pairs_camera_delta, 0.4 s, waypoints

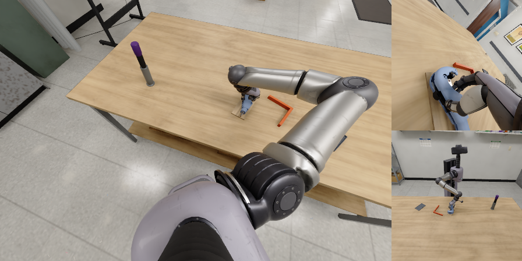R 257 -157 651, 3 36 93, 100 -5 -2, 21, tips 13 23 104, 20 56 105, 5 58 105, -8 36 47. Base. Head -24 64. Camera 562, 0 -44 -90

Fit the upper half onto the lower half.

position x=-2 y=+0 z=+1 rotation rx=+0.0 ry=+0.0 rz=-0.1 grip=-15 thumb thumb_x=+1 thumb_y=+16 thumb_z=-5 index index_x=-1 index_y=-8 index_z=-2 middle middle_x=-1 middle_y=-8 middle_z=-3 ring ring_x=+0 ring_y=+0 ring_z=+0 | base forward=+0 left=+0 turn_left=+0.0 | head pan=+0.1 tilt=+0.0
